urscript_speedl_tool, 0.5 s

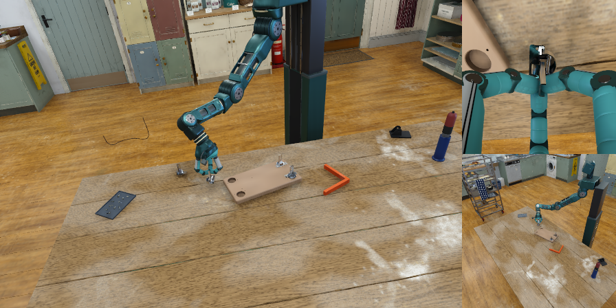R -175 802 1046, 0 100 -1, -86 1 51, 2, tips 0 -9 136, 9 5 137, -7 4 136. Base. Camera 870, -6 56 82, 99 11 0

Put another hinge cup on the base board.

speedl(in_tool([0.002, -0.017, 0.001, 0.00, 0.00, -0.03]), a=5)
rq_move(255)
set_thumb([0.000, 0.000, 0.000])
set_index([-0.002, 0.000, 0.000])
set_middle([0.000, 0.000, 0.000])
set_base([0.001, 0.000, 0.008])
